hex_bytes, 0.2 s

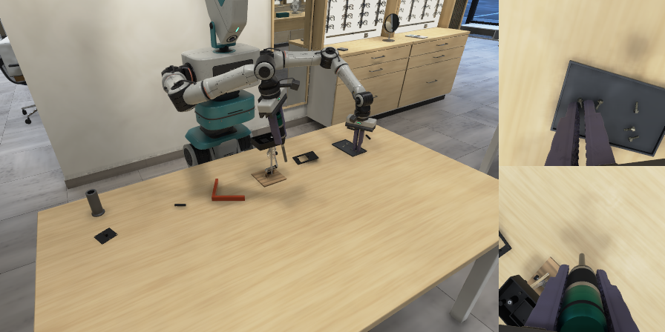R 95 507 1004, 21 97 11, -43 19 -88, 34. L 508 769 1376, 3 100 5, -82 0 58, 8. Base. Camera 784, -2 53 85, 100 3 0

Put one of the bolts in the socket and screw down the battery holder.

800800800800800800FF58087FF7F9800800800FFF800800800
